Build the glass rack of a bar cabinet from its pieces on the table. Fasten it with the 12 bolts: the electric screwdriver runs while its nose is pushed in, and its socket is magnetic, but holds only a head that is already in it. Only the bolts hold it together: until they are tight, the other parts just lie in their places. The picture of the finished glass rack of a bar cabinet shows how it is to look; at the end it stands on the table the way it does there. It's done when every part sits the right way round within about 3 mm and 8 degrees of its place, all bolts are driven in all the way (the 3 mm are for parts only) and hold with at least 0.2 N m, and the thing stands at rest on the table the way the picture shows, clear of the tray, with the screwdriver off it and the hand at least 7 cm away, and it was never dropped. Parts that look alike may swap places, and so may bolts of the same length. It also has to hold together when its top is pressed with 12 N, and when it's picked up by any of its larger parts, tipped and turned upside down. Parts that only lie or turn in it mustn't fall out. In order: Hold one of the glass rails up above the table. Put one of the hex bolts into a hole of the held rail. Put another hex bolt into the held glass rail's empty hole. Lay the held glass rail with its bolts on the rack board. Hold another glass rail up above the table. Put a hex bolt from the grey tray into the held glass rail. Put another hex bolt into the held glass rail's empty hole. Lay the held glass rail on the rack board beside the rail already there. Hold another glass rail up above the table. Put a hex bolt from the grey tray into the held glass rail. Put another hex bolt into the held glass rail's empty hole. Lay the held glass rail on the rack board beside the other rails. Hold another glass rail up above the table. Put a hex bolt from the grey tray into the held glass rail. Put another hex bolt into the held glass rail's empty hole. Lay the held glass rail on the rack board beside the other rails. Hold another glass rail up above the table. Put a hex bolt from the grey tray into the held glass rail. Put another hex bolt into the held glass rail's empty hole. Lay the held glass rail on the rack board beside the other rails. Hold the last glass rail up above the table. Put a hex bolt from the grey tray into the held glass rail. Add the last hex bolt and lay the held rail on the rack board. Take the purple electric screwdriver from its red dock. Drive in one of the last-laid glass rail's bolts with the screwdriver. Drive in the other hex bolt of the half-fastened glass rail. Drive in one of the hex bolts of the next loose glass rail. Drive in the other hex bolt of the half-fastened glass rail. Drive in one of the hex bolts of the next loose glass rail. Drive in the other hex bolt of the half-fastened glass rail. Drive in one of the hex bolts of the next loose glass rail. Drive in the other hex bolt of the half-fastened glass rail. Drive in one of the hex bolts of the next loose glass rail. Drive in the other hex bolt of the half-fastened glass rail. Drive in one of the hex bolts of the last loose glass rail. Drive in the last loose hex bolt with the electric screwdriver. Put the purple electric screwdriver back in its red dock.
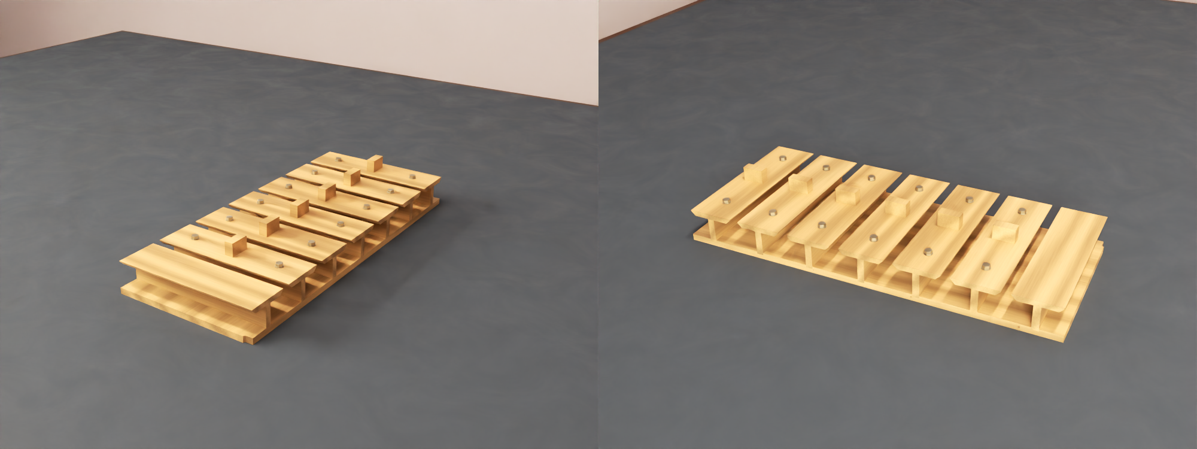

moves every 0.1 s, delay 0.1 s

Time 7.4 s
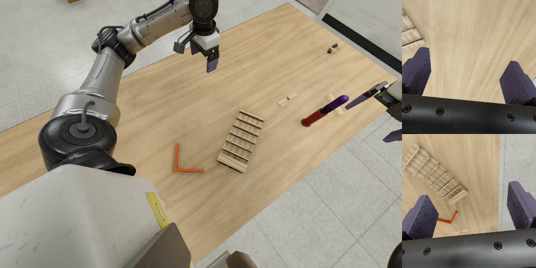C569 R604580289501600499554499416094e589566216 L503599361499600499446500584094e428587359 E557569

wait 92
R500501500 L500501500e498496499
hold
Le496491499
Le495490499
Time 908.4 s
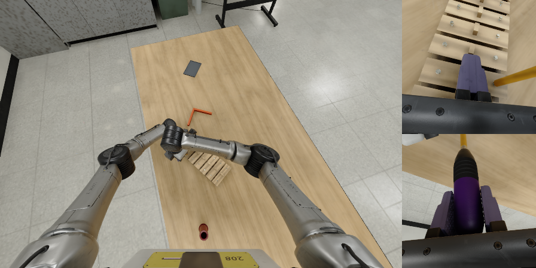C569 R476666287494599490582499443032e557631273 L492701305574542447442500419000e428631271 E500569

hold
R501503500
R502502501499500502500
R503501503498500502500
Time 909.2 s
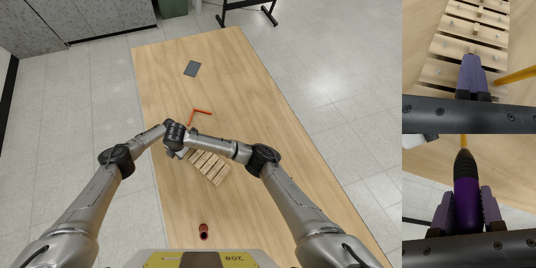C569 R477666288491599486582499443032e559631273 L492701305574542447442500419000e428631271 E500569

R503502505498500502500
R503502504498500502500
R503502504498500502500
R503502504498500502500
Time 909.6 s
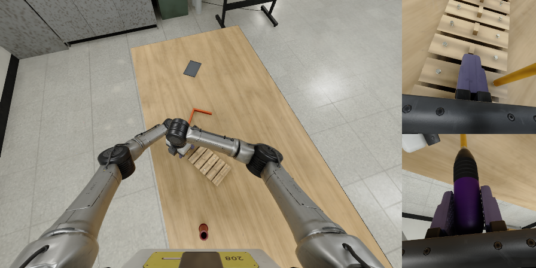C569 R478666290489598481582499443032e560631273 L492701305574542447442500419000e428631271 E500569

R503502505498500503500
R503502504498500503500
R503502504498500502500
R504502504498500502500
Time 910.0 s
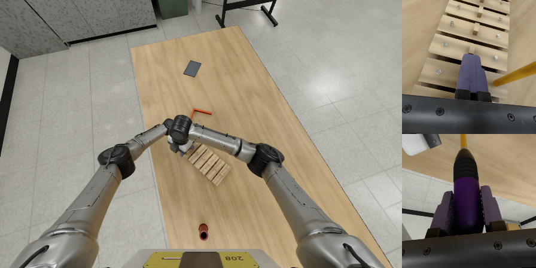C569 R479665292486596477582499443032e561631274 L492701305574542447442500419000e428631271 E500569

R504502504498500503500
R505503504
R504503504498500502500
R504503504498501502500
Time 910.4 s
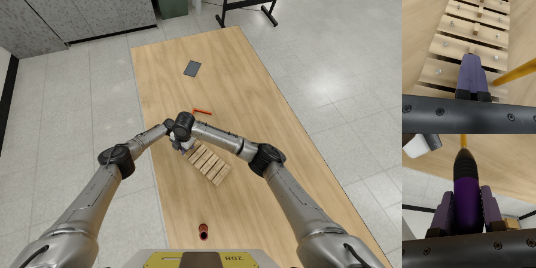C569 R480665293483595474583499444032e563631274 L492701305574542447442500419000e428631271 E500569

R504503504498501502500
R503503503499500502500
R502503502
R501504501
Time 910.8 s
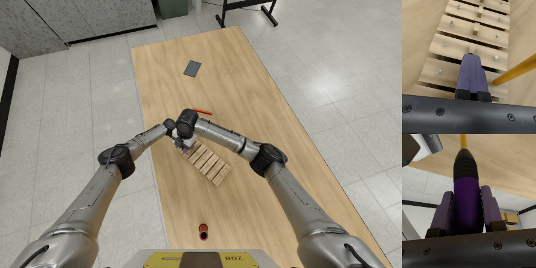C569 R482665295480593470583499444032e564631273 L492701305574542447442500419000e428631271 E500569

hold
hold
hold
R501505499
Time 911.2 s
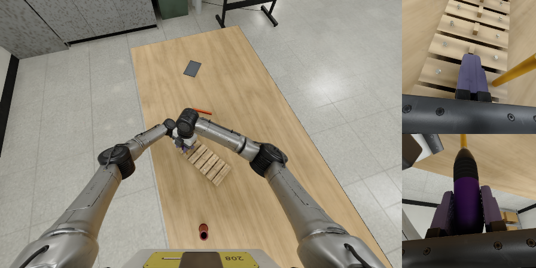C569 R482665296480593470582500443032e564631273 L492701305574542447442500419000e428631271 E500569

R501503499500500500500
hold
hold
hold
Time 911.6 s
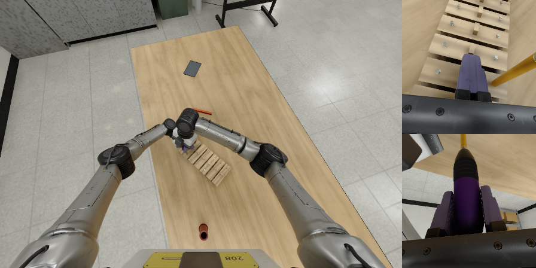C569 R482665296480593470583500444032e564631273 L492701305574542447442500419000e428631271 E500569

R501504499
hold
R500505499
hold
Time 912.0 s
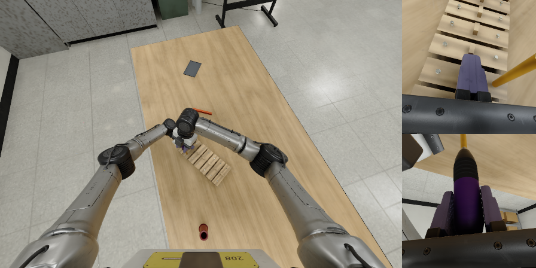C569 R482665296480593470583500444032e564631273 L492701305574542447442500419000e428631271 E500569

hold
hold
R502506498
R501506498
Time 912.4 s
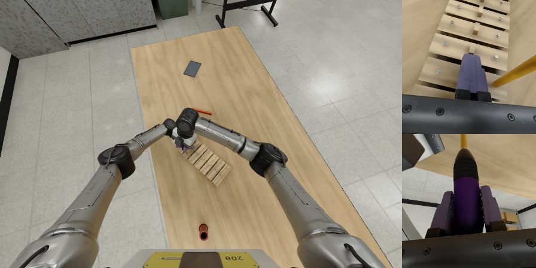C569 R482665296480593470583500444032e564631273 L492701305574542447442500419000e428632271 E500569

hold
R501506498
hold
hold
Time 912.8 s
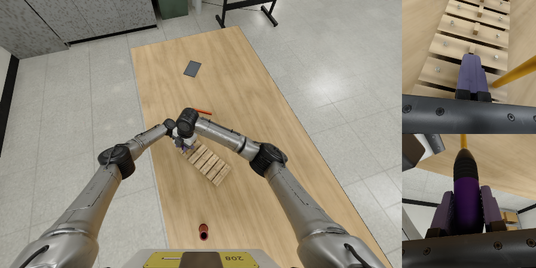C569 R482665296480593470583500444032e564631273 L492701305574542447442500419000e428632271 E500569

hold
hold
R502507498
hold
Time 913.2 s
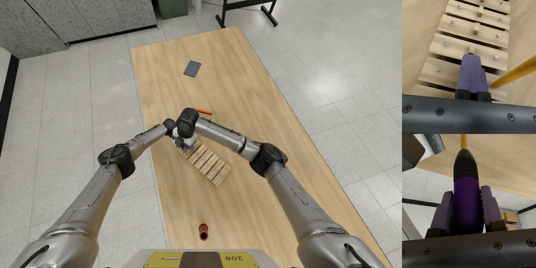C569 R482665296480593470583500444032e564631273 L492701305574542447442500419000e428632271 E500569

hold
R501508497
hold
hold
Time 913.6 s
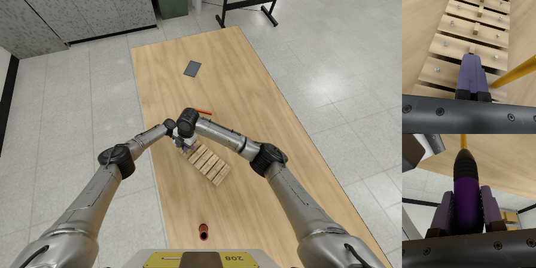C569 R482665296479593470583500444032e564631273 L492701305574542447442500419000e428631271 E500569

R500500499500500500500 L500501498500500500500
hold
hold
hold
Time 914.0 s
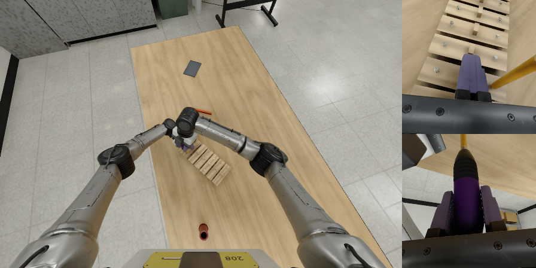C569 R482664296479593470583500444032e564631274 L492701305574542447442500419000e428631271 E500569

hold
hold
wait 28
R501500498
R502495497
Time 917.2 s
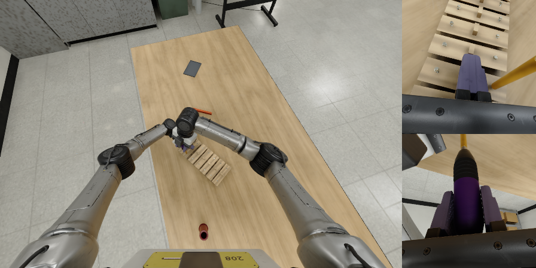C569 R482664296479593471583501444032e564631274 L492701305574542447442500419000e428631271 E500569

R504493493
R506493489499500499500
R506496490 L500501500
R503498495
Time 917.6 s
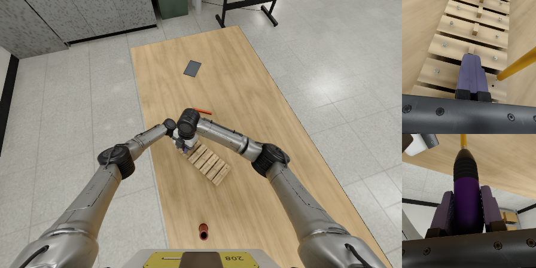C569 R484662292480593470583499444032e566632273 L492701305574542447442500419000e428631271 E500569

hold
hold
hold
hold
hold
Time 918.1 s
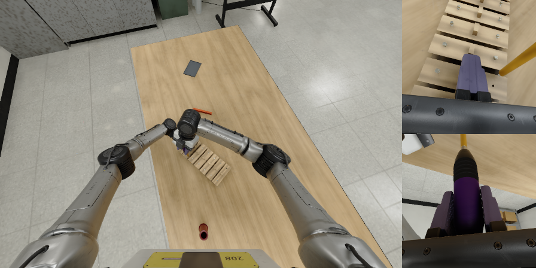C569 R484662292480593470583499444032e566632273 L492701305574542447442500419000e428631272 E500569

hold
hold
hold
hold
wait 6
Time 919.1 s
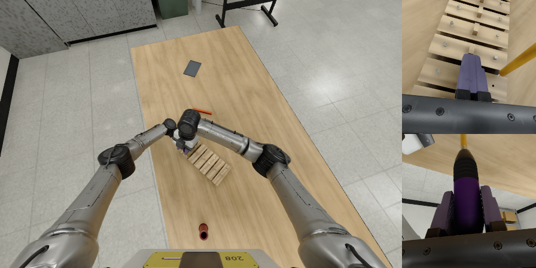C569 R484662292480593470583499444032e566632273 L492701305574542447442500419000e428631271 E500569

hold
hold
hold
hold
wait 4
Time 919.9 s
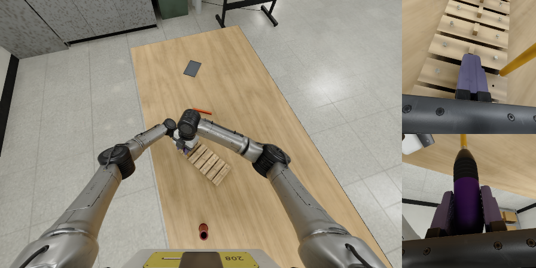C569 R484662292480593470583499444032e566632273 L492701305574542447442500419000e428631272 E500569

hold
hold
hold
hold
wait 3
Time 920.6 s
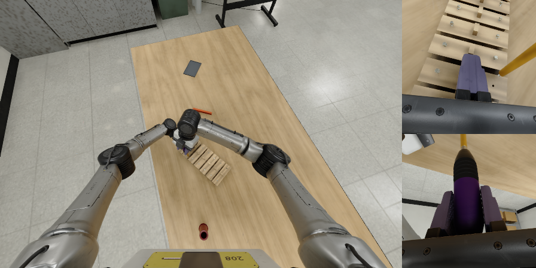C569 R484662292480593470583499444032e566632273 L492701305574542447442500419000e428631272 E500569

hold
hold
hold
hold
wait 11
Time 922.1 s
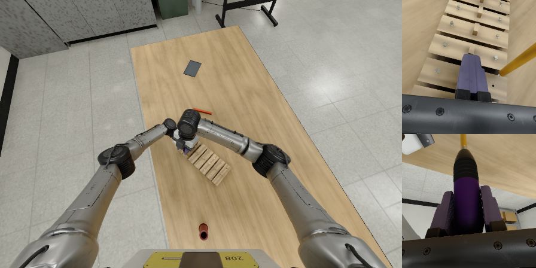C569 R484662292480593470583499444032e566632273 L492701305574542447442500419000e428631272 E500569

hold
hold
hold
hold
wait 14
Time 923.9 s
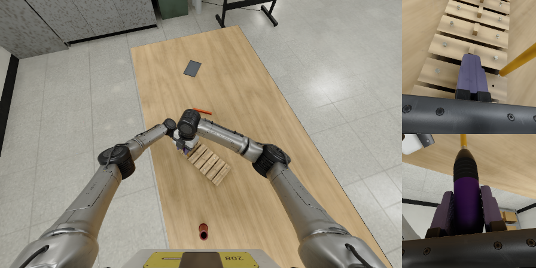C569 R484662292480593470583499444032e566632273 L492701305574542447442500419000e428631271 E500569

hold
hold
hold
hold
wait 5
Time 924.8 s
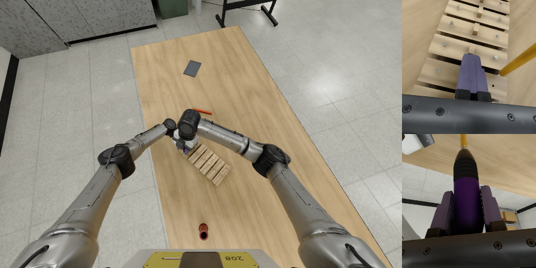C569 R484662292480593470583499444032e566632273 L492701305574542447442500419000e428631272 E500569

hold
hold
hold
hold
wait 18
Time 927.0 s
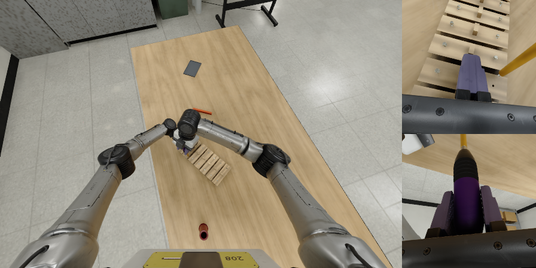C569 R484662292480593470583499444032e566632273 L492701305574542447442500419000e428631271 E500569

hold
hold
hold
hold
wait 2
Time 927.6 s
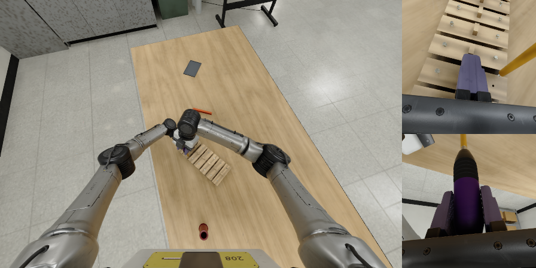C569 R484662292480593470583499444032e566632273 L492701305574542447442500419000e428631271 E500569

hold
hold
hold
hold
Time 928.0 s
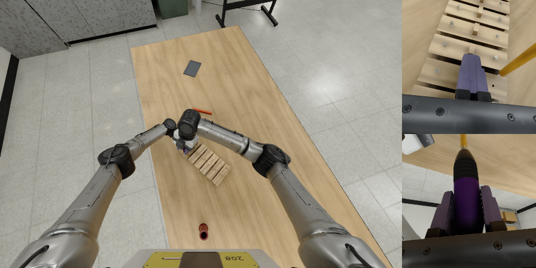C569 R484662292480593470583499444032e566632273 L492701305574542447442500419000e428631271 E500569

hold
hold
hold
hold
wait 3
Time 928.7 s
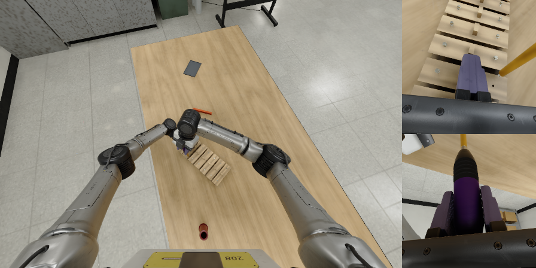C569 R484662292480593470583499444032e566632273 L492701305574542447442500419000e428631271 E500569

hold
hold
hold
hold
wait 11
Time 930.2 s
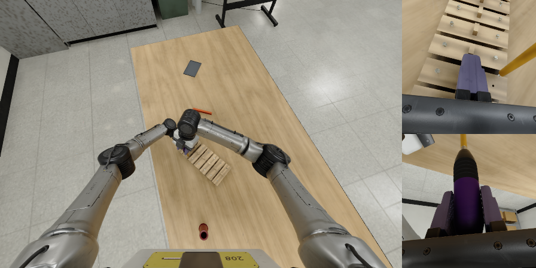C569 R484662292480593470583499444032e566632273 L492701305574542447442500419000e428631271 E500569

hold
hold
hold
hold
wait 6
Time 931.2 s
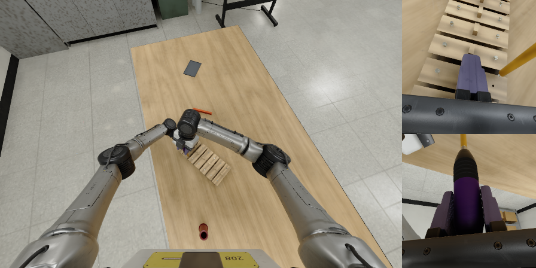C569 R484662292480593470583499444032e566632273 L492701305574542447442500419000e428631271 E500569

hold
hold
hold
hold
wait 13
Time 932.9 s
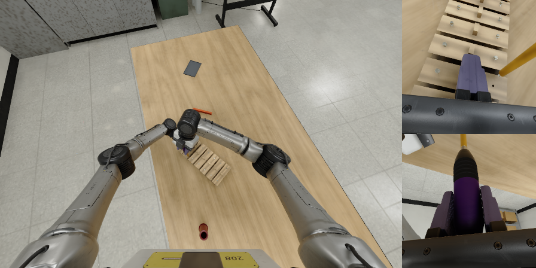C569 R484662292480593470583499444032e566632273 L492701305574542447442500419000e428631271 E500569

hold
hold
hold
hold
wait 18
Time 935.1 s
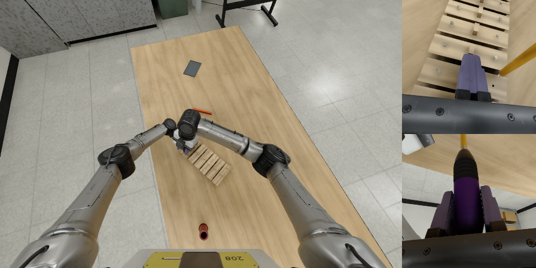C569 R484662292480593470583499444032e566632273 L492701305574542447442500419000e428631271 E500569

hold
hold
hold
hold
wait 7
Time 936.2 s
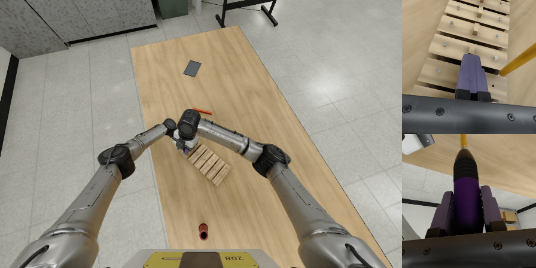C569 R484662292480593470583499444032e566632273 L492701305574542447442500419000e428631271 E500569

hold
hold
hold
hold
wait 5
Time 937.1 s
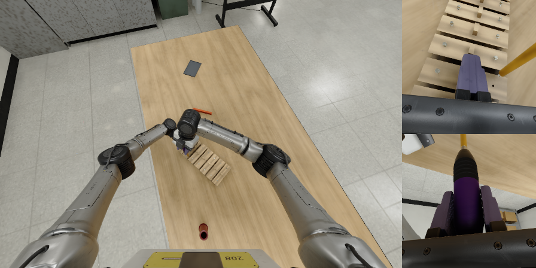C569 R484662292480593470583499444032e566632273 L492701305574542447442500419000e428631271 E500569

hold
hold
hold
hold
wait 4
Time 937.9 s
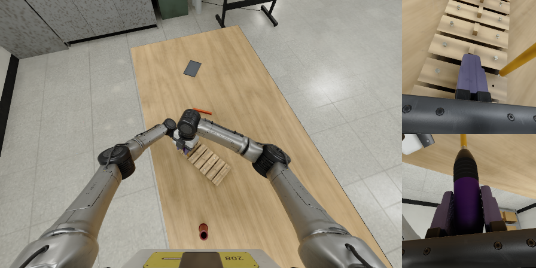C569 R484662292480593470583499444032e566632273 L492701305574542447442500419000e428631271 E500569

hold
hold
hold
hold
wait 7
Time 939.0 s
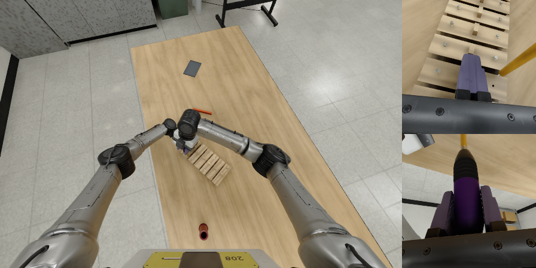C569 R484662292480593470583499444032e566632273 L492701305574542447442500419000e428631271 E500569

hold
hold
hold
hold
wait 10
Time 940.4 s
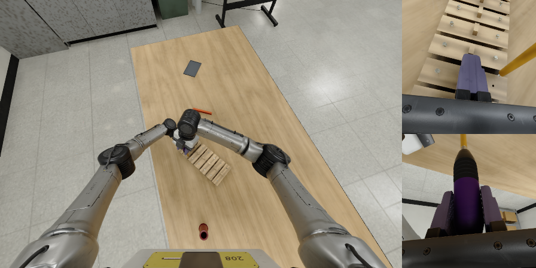C569 R484662292480593470583499444032e566632273 L492701305574542447442500419000e428631271 E500569

hold
hold
hold
hold
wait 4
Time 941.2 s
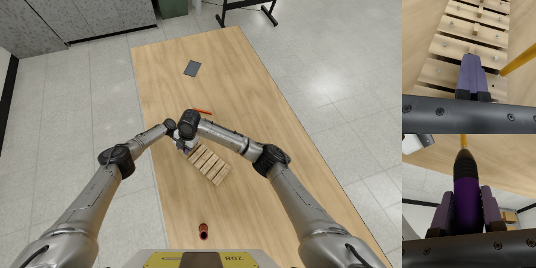C569 R484662292480593470583499444032e566632273 L492701305574542447442500419000e428631271 E500569

hold
hold
hold
hold
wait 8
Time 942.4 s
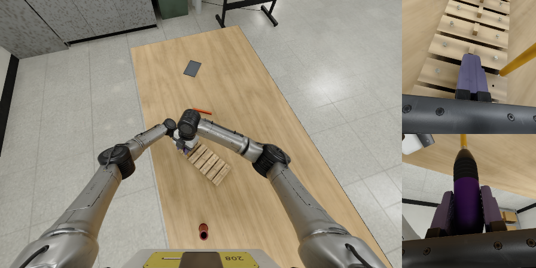C569 R484662292480593470583499444032e566632273 L492701305574542447442500419000e428631271 E500569

hold
hold
hold
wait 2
R500498500
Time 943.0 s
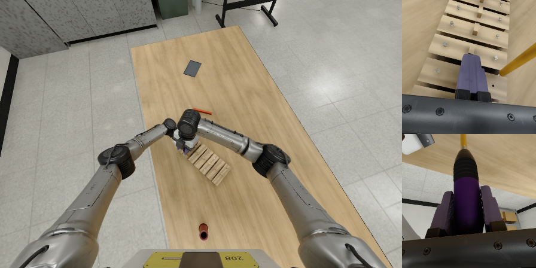C569 R484662292480593470583499444032e566632273 L492701305574542447442500419000e428631271 E500569

R500496500 L500500499
R500494501 L499498499
R500491501 L499495500
R500489501 L499494501
